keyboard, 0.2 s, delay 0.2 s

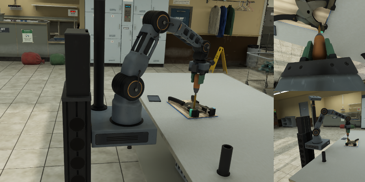R 348 360 1432, 0 100 0, 70 0 -71, 34. Base. Camera 567, 1 29 96, 100 -5 0

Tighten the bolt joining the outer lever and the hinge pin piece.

> x10
